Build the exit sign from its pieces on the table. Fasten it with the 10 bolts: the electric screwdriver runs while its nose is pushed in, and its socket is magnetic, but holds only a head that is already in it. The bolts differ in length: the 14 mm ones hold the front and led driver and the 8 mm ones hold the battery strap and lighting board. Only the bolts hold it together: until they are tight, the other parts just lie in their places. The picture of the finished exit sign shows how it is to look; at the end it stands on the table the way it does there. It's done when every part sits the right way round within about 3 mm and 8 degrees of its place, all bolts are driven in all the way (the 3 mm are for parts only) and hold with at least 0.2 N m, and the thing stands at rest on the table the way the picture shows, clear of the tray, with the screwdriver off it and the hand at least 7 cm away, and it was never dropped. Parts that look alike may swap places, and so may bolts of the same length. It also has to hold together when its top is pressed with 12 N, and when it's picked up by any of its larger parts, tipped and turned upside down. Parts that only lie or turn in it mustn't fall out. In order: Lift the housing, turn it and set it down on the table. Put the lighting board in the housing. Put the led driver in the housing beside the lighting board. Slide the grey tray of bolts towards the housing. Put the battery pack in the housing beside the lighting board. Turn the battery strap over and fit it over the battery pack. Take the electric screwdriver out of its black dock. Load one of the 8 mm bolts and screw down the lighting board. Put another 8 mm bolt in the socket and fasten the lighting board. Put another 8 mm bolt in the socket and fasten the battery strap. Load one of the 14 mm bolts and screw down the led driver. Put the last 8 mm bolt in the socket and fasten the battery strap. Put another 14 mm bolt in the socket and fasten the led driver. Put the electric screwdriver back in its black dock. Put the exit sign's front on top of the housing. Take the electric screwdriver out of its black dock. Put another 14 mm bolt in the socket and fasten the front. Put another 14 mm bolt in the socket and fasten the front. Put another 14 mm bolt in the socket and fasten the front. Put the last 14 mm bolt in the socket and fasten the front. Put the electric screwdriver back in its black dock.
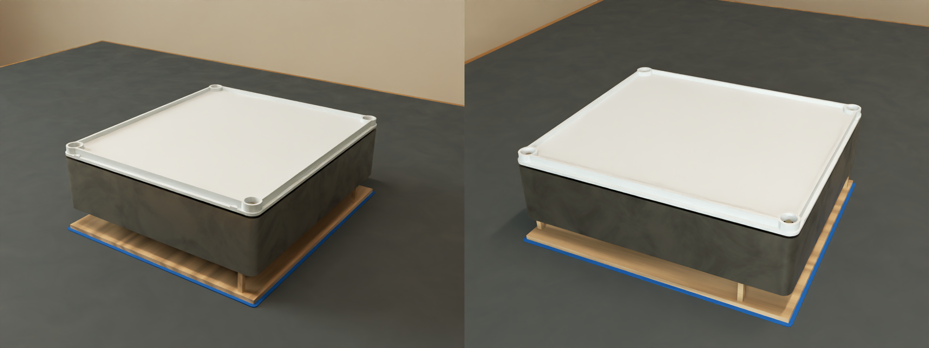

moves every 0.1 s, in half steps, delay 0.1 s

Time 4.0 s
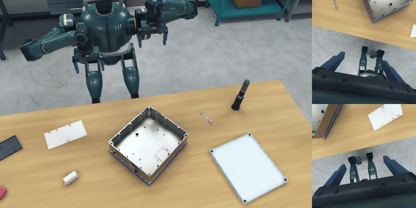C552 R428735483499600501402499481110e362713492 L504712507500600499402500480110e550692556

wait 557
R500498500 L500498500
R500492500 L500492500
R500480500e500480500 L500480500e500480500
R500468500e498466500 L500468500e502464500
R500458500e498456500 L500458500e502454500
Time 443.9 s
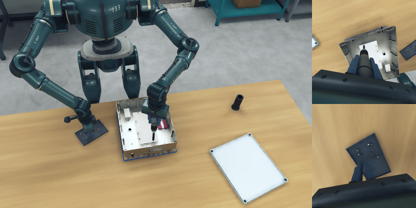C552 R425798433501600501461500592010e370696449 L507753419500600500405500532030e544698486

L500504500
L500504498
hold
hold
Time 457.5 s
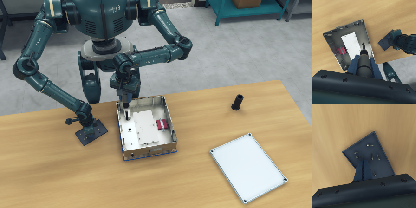C552 R425804433501600501465499594002e371700450 L474731434500600498405501532030e535691478

R504460498499504492500
R512452497498510476500
R522454496498516456500 L492498499
R535460495498522438500 L478498494500504500500e483492490
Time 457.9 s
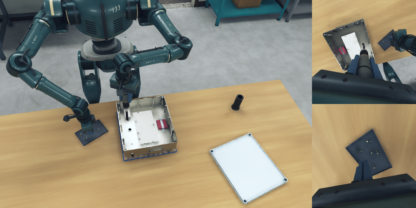C552 R427796433512599500470504595002e366696450 L474731434500600498405501532030e535691478

R541464496501526424500 L461496490500510500500
R543460496504526418500 L441494484500514500500
R537460493505524422500 L431496484500516500500
R531464493505520430500 L435498482500516500500
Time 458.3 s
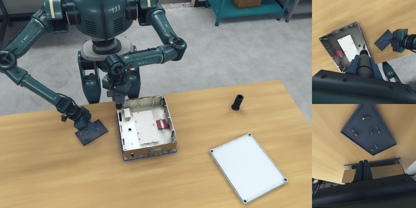C552 R436787432561579494493513599002e347701459 L465730432500600498408501539030e528689475

R525470492506516436500e459596574 L441500482500516500500
R523468494508514438500e479600576 L437500482500516500500
R525464494510512435500 L429500481498516502500
R518468496509510443500e512590567 L437504482498514502500
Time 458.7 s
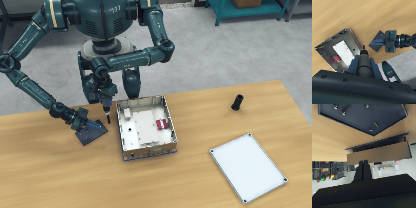C552 R441780430589544489509507599002e338719474 L451731428500600499413501550030e515688471

R512478497506508456500 L459514488500510500500
R510486497502504474500 L482516494500506500500
L494508497
R502498500 L500500500
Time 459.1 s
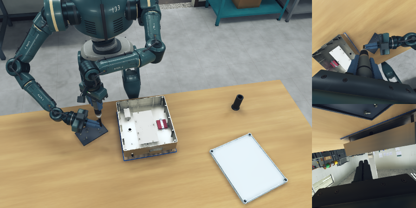C552 R444776430597519486515500599002e341733484 L443733426500600498417501555030e505689470

hold
hold
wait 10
L499498508
L501500514
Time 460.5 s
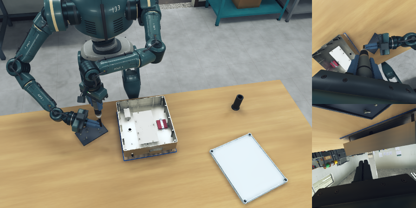C552 R444776430597519486514500599002e341734484 L444733426500600498417501555030e505689470

L500502516
L499504512
hold
R498498500 L500500502
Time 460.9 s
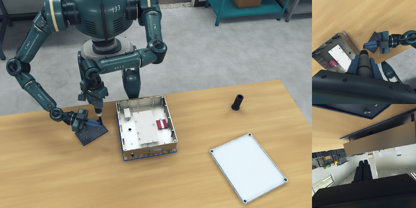C552 R444776430597519486514500599002e341734484 L444734429500600498417501555030e507690470

hold
hold
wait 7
L498498502
L498500502
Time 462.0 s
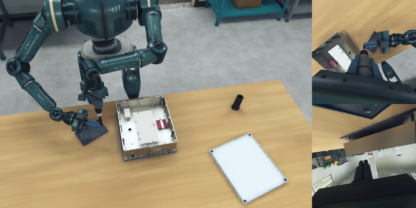C552 R444776430597519486514500599002e341733484 L443734429500600498417501555030e507690470

L500504502500498500500
L500506500500468500500e502500500
L500502500500432500500
L500500500500410500500
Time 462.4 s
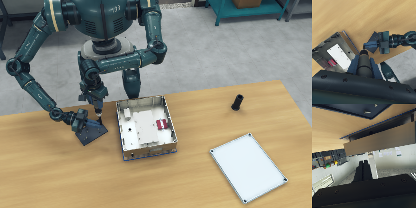C552 R444776430597520486514500599002e341734484 L443735429500600498412501548030e507690470

R500496500500500498500 L500498500500406500500
L500500500500404500500
L498500500500404500500e498502500
Re504496500 L498498500498404500500
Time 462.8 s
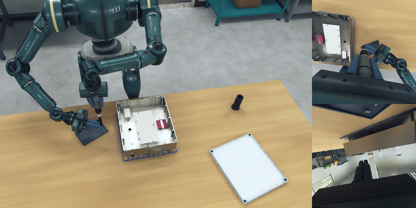C552 R444776430597519486514499599002e341734484 L444735429501600498402500483030e506692470

L498496500498406502500
L500498500498406502500
L500502500500408502500
L500498498500436500500
